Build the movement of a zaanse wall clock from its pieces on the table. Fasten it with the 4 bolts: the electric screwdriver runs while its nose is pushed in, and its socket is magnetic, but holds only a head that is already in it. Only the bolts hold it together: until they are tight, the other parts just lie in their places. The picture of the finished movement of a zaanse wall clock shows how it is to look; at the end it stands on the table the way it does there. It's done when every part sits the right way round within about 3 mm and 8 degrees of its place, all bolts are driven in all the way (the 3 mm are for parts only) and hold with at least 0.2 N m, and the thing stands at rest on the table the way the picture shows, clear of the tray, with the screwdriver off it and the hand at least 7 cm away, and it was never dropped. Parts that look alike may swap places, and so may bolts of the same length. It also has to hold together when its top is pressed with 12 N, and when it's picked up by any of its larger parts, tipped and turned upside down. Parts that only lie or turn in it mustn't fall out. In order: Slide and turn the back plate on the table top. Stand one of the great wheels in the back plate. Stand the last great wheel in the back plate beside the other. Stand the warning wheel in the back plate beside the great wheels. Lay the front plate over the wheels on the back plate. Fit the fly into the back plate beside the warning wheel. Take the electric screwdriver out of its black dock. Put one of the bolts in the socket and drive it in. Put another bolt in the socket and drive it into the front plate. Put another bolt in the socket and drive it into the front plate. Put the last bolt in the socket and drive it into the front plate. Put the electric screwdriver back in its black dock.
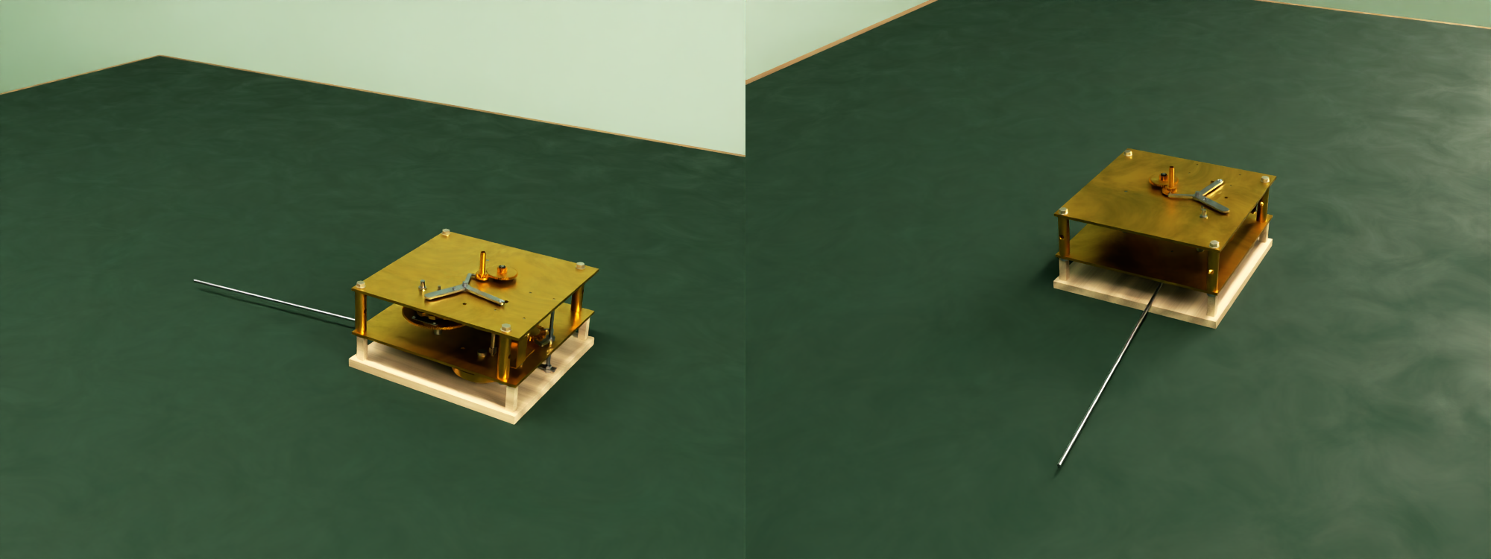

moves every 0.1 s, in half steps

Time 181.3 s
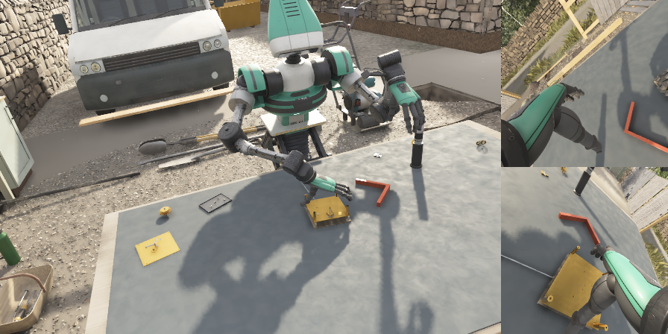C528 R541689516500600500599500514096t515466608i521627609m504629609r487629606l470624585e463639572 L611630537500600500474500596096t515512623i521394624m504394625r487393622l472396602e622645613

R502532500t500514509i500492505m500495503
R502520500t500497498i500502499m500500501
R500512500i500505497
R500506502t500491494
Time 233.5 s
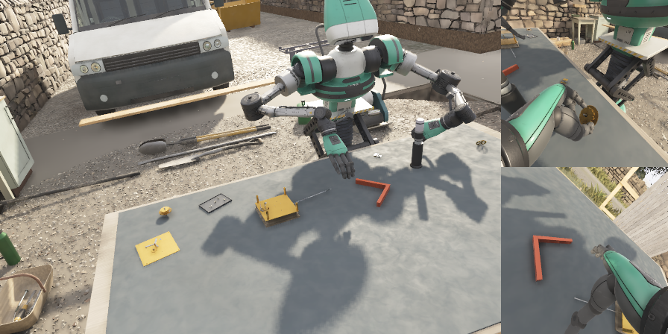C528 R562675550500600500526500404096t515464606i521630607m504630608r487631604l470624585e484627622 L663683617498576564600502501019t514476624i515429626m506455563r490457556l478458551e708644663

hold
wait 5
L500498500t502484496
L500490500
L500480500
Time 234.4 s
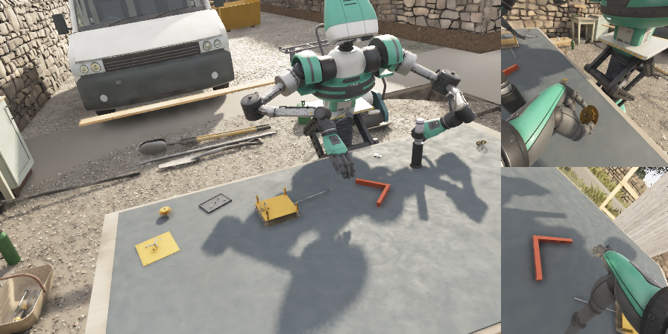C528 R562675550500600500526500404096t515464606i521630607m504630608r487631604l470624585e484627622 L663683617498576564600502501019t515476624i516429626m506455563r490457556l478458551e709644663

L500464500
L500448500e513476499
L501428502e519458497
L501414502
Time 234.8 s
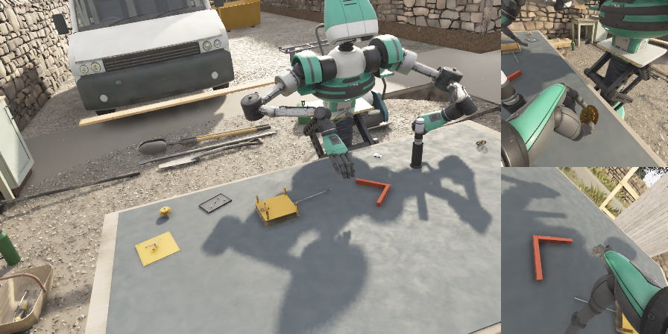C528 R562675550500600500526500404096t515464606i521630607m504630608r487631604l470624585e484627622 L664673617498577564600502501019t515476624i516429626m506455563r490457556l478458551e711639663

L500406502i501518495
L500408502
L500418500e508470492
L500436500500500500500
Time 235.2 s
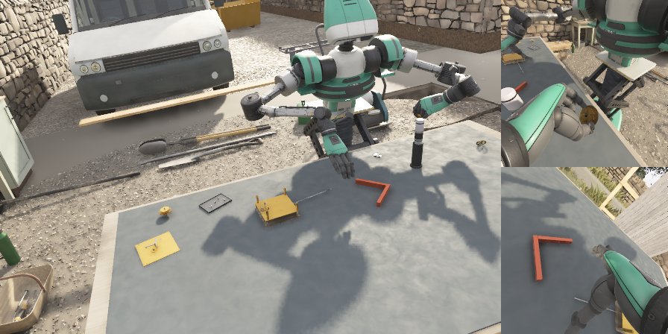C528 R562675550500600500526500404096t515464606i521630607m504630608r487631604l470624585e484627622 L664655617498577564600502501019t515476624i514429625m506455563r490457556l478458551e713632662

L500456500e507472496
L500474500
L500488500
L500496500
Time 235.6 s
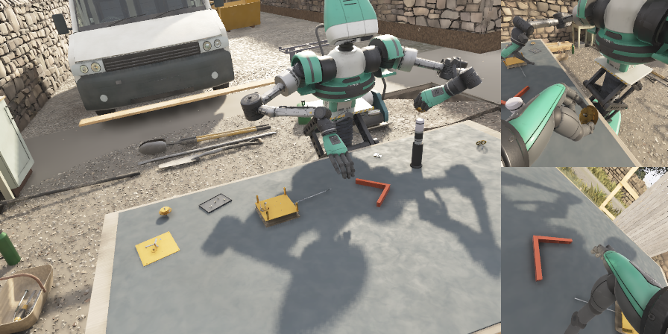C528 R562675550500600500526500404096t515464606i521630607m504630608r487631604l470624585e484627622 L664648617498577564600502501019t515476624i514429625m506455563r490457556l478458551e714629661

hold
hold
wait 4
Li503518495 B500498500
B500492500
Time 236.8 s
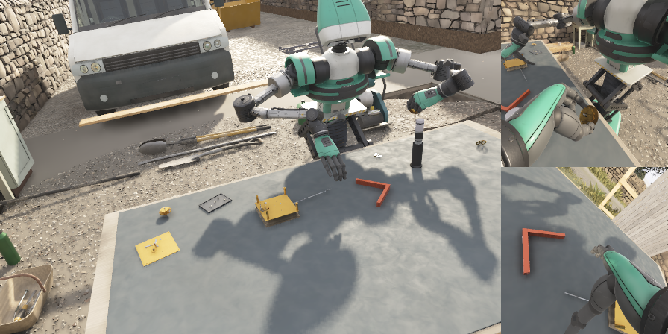C528 R552675547500600500526500404096t515464606i521630607m504630608r487631604l470624585e476627620 L654648614498577564600502501019t515476624i515429626m506455563r490457556l478458551e706629659

B500459500
B500453500
B500448500
B500444500
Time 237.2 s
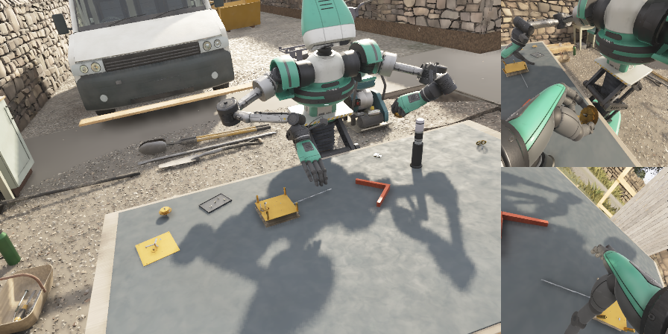C528 R533675542500600500526500404096t515464606i521630607m504630608r487631604l470624585e458627615 L635648609498577564600502501019t515476624i515429626m506455563r490457556l478458551e688629654

B500440500
B500436500
B500434500
B500432500
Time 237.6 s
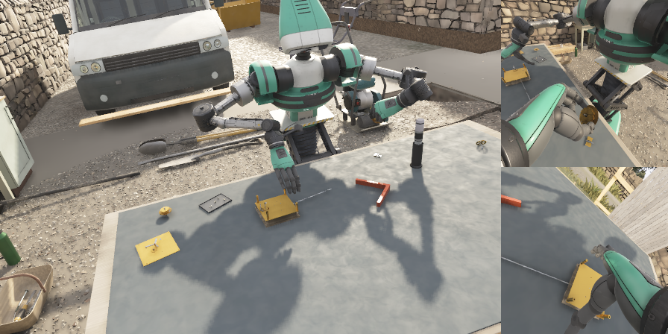C528 R508675535500600500526500404096t515464606i521630607m504630608r487631604l470624585e434627608 L610648602498577564600502501019t515476624i515429626m506455563r490457556l478458551e663629647

B500431500
B500431500
B500432500
Lt501485496 B500433499
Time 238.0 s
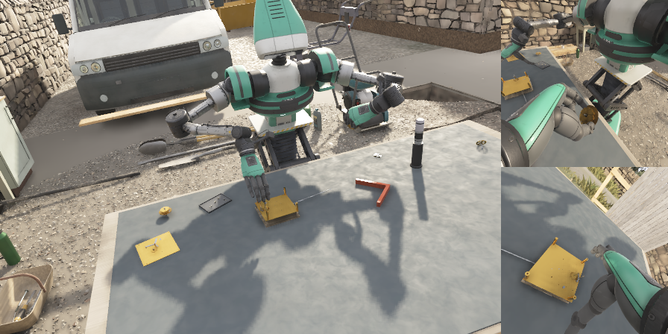C528 R481675528500600500526500404096t515464606i521630607m504630608r487631604l470624585e407627601 L582648594498577564600502501019t515476624i515429626m506455563r490457556l478458551e636629639

B500435500
B500437500
B500441500
B500445499
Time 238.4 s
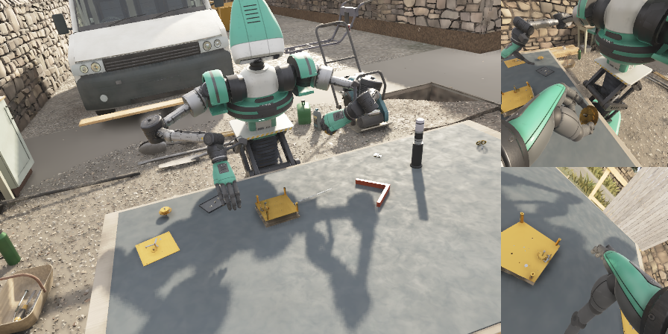C528 R456675521500600500526500404096t515464606i521630607m504630608r487631604l470624585e382627594 L558648588498577564600502501020t515477624i515429625m506455563r490457556l478458551e611629632

B500450500
B500454500
B500460500
B500467500
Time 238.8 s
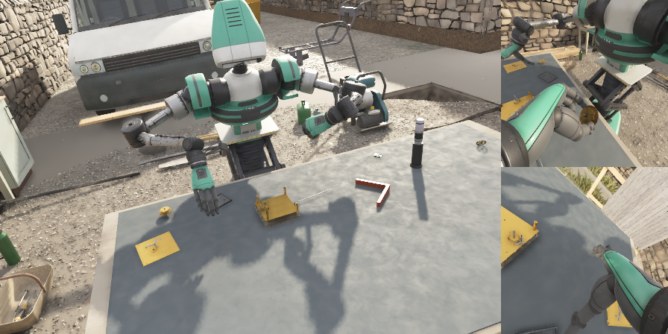C528 R439675516500600500526500403096t515464606i521630607m504630608r487631604l470624585e363627589 L541648583498577564600502501020t515477624i515429625m506455563r490457556l478458551e593629627

B500474500
B500480500
B500487500
B500494500
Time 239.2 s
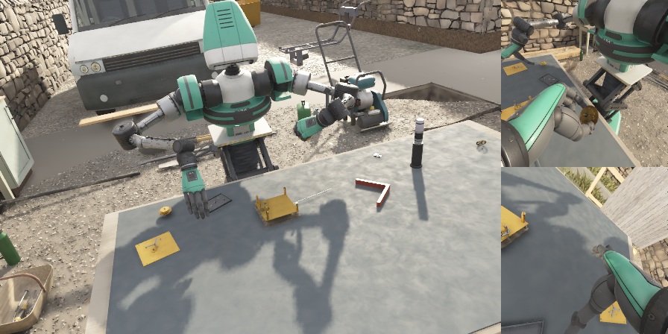C528 R432675514500600500526500404096t515464606i521630607m504630608r487631604l470624585e355627587 L534648581498577564600502501020t515477624i515429625m506455563r490457556l478458551e584629625

hold
hold
hold
Lt500484496
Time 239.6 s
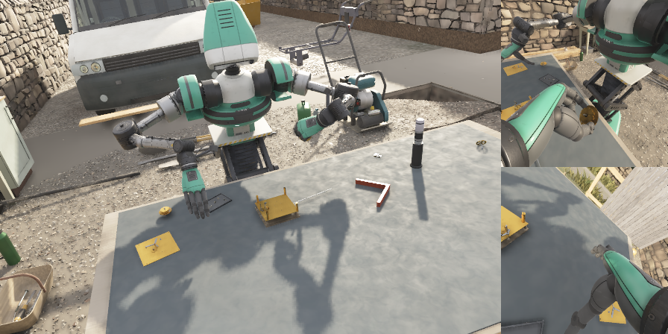C528 R432675514500600500526500403096t515464606i521630607m504630608r487631604l470624585e354627586 L534648581498577564600502501020t515477624i515429625m506455563r490457556l478458551e584629625

hold
hold
Lt501484496
hold
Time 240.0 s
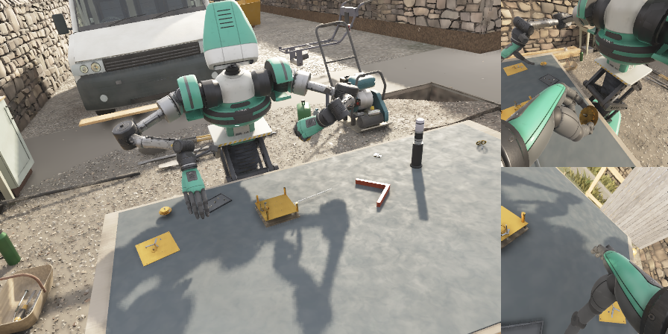C528 R432675514500600500526500403096t515464606i521630607m504630608r487631604l470624585e354627586 L534648581498577564600502501019t514476624i515429625m506455563r490457556l478458551e584629625

hold
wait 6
L498500500
L495502495498498500500
L489504485494498499500t502484496
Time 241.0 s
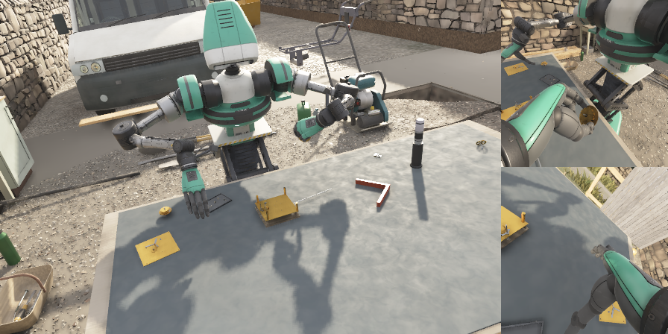C528 R432675514500600500526500403096t515464606i521630607m504630608r487631604l470624585e355627586 L533649580498577563600502502019t515476624i515429625m506455563r490457556l478458551e584629625

L478510474488496499500
L467516461482494498500
L456524447476492496500
L448526437472490497500
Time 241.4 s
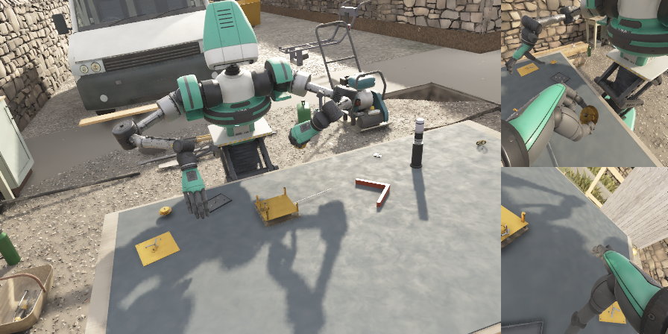C528 R432675514500600500526500403096t515464606i521630607m504630608r487631604l470624585e355627586 L526653571497585553600500506019t515477624i515429625m506455563r490457556l478458551e581630620

L441528431468488496500
L440530427466488496500
L439532423466488496500
L440534421466486496500t501484496e474506471
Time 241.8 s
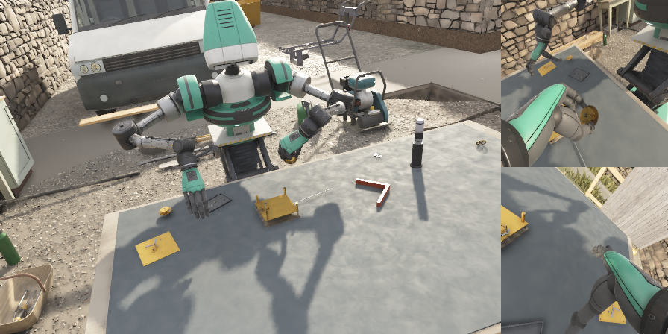C528 R432675514500600500526500403096t515464606i521630607m504630608r487631604l470624585e355627586 L514660555496594533599499514019t515477624i515429625m506455563r490457556l478458551e576632613

L441532425466486496500
L442530429466488497500i502517496
L444532436468488498500
L451536442472490497500
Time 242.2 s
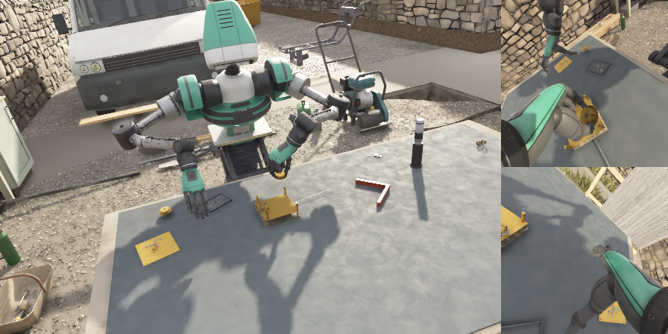C528 R432675514500600500526500403096t515464606i521630607m504630608r487631604l470624585e355627586 L503667540497599511597500523019t515476624i515429626m506455563r490457556l478458551e570634608

L460540455478492497500
L469542467482494498500
L480542481
L490542491494498500500
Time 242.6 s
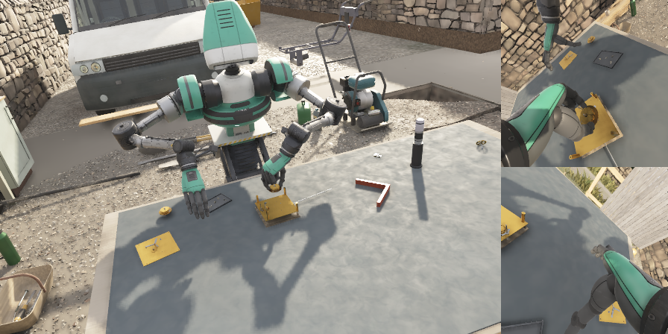C528 R432675514500600500526500403096t515464606i521630607m504630608r487631604l470624585e355627586 L497675533499600502597501526019t515476624i515429626m506455563r490457556l478458551e566638606

L497536497
L502528500e503506505
L502518500
L502512500
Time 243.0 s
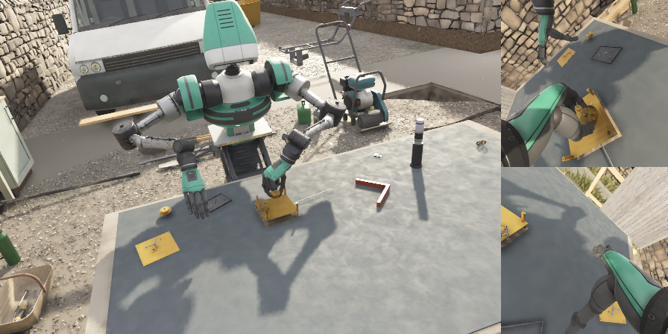C528 R432675514500600500526500403096t515464606i521630607m504630608r487631604l470624585e355627586 L497681533499600501596501526019t515476624i515429626m506455563r490457556l478458551e566640606

hold
hold
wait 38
L500500502
L500504502498500500500
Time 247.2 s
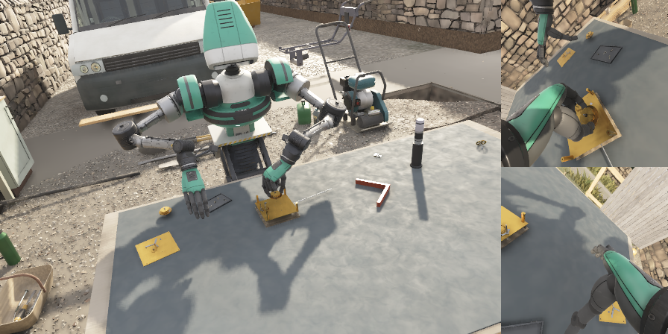C528 R432675514500600500526500403096t515464606i521630607m504630608r487631604l470624585e355627586 L497682533498600500596501526019t515476624i515429626m506455563r490457556l478458551e566640607

L500508502496500499500
L500510500
L500508500498500501500
hold
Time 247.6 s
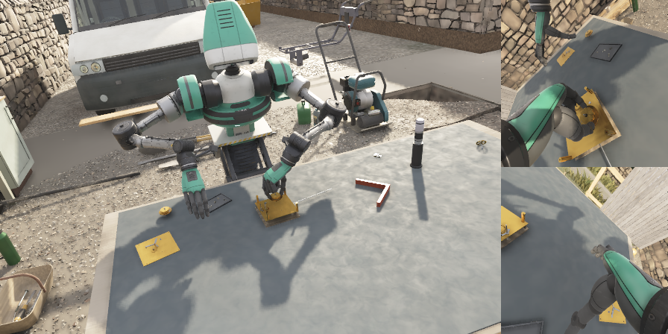C528 R432675514500600500526500403096t515464606i521630607m504630608r487631604l470624585e354627586 L497684533498600498596502526019t515476624i515429626m506455563r490457556l478458551e566641607

L500502502
hold
hold
L498500500
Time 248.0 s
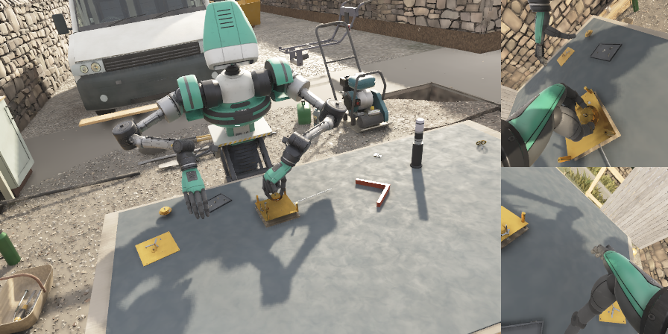C528 R432675514500600500526500403096t515464606i521630607m504630608r487631604l470624585e355627586 L497684533498600498596502527019t515477624i515429626m506455563r490457556l478458551e566641608

hold
L500500500
L500500500t501483496
hold
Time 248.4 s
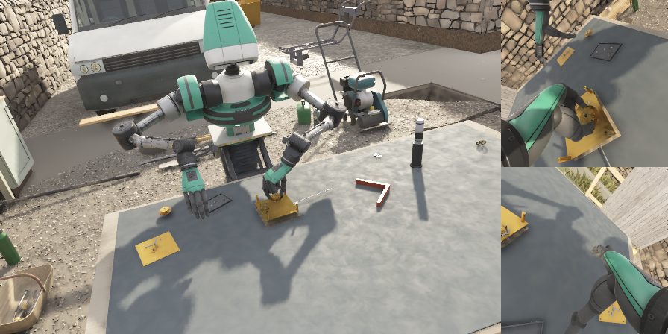C528 R432675514500600500526500403096t515464606i521630607m504630608r487631604l470624585e355627586 L497684533498600498596502527019t515477624i515429626m506455563r490457556l478458551e566641608

hold
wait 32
L500500500
L500502502496500499500
hold
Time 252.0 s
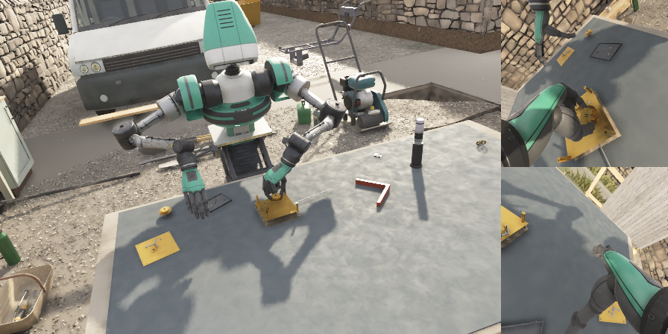C528 R432675514500600500526500403096t515464606i521630607m504630608r487631604l470624585e354627586 L497684533498600497596502527019t515477624i515430626m506455563r490457556l478458551e566641608

hold
hold
L500500500
hold
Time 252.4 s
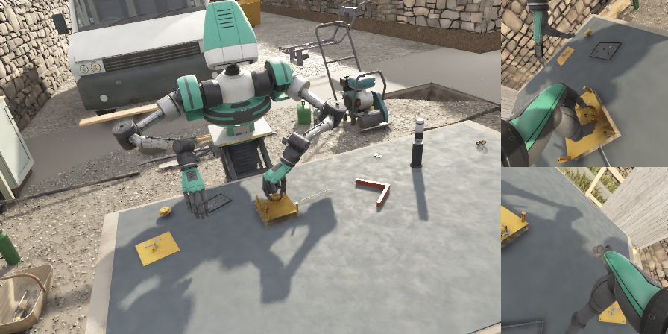C528 R432675514500600500526500403096t515464606i521630607m504630608r487631604l470624585e355627586 L497685533499600497596502526019t515477624i515429626m506455563r490457556l478458551e566641608

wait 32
Lt501485497i502515496r500500501l501501500
Lt500491499i501509498m500501505r500502503l501502502
Lt500501500i500500499m500502508r500502505l501502506
Lt500503500i500497500m500500506r500502508l501502507
Lt500503500m500499504
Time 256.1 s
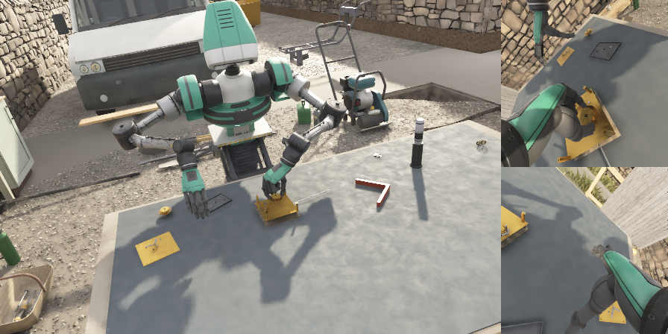C528 R432675514500600500526500403096t515464606i521630607m504630608r487631604l470624585e355627586 L497685533499600497596502526022t515479624i515428625m506456570r490460563l479461558e566641608

Lt500502500m500499503r500500504
Lt500505500i500496500r500500502l500500501
Lt500506500m500500502l500500501
Lt500504500
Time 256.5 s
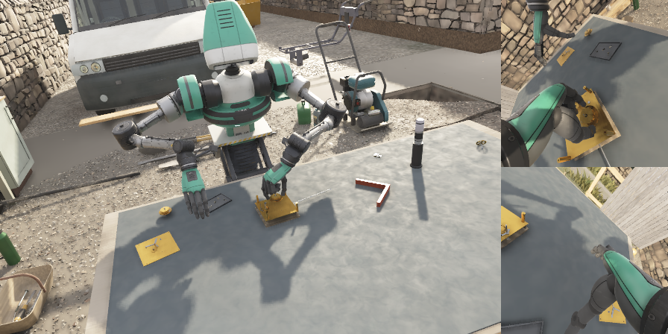C528 R432675514500600500526500403096t515464606i521630607m504630608r487631604l470624585e354627586 L497685533499600497596502526029t515484624i515424625m506456573r490460566l479461559e566641608

Lt500501500m500501501
Lt500499500
hold
L500496500
L500492500
L500486500
L501482502
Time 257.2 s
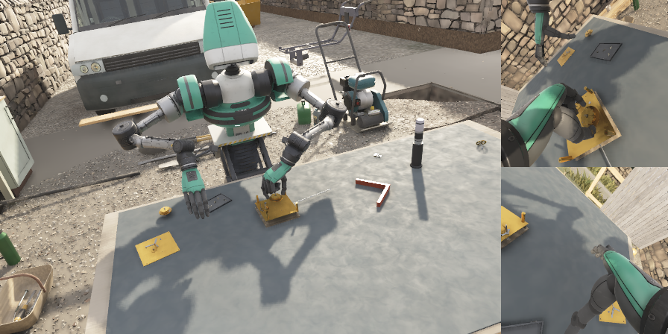C528 R432675514500600500526500403096t515464606i521630607m504630608r487631604l470624585e355627586 L497683533499600497596502527029t515484624i515423625m506457574r490460566l479461559e567641608

L501476502
L502470500
L500464500
L500460502
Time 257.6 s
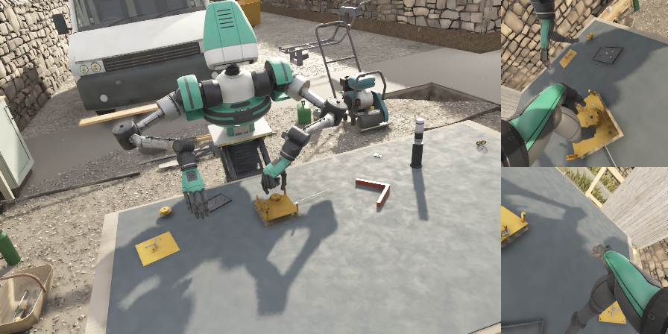C528 R432675514500600500526500403096t515464606i521630607m504630608r487631604l470624585e354627586 L497678533499600496596502526029t515484624i515423625m506457574r490460566l479461559e567639608

L500466502
hold
hold
hold
hold
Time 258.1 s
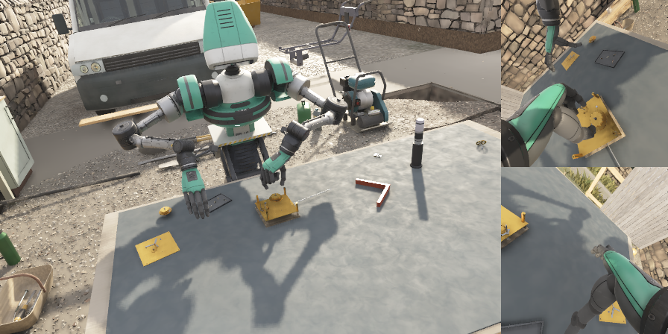C528 R432675514500600500526500403096t515464606i521630607m504630608r487631604l470624585e355627586 L497673533499600497596502526029t515484624i515423625m506457574r490460566l479461559e568638607

hold
hold
hold
hold
L500498500
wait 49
L506496501500496500500
L514492503500492500500
L527488507500488500500
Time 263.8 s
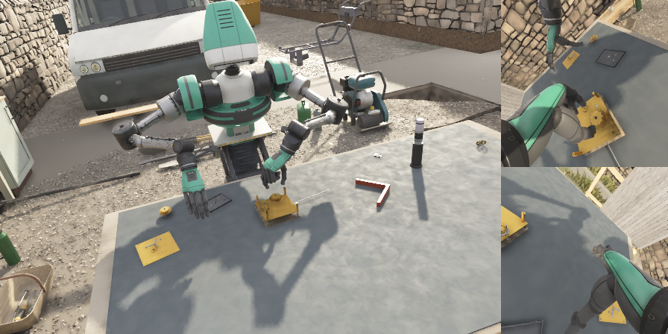C528 R432675514500600500526500403096t515464606i521630607m504630608r487631604l470624585e355627586 L498673533499600497596502529029t515484624i515423625m506457574r490460566l479461559e569637608

L540484512500482500500
L554476516500474500500e542482539
L562470518500470500500
L569466520502466500500
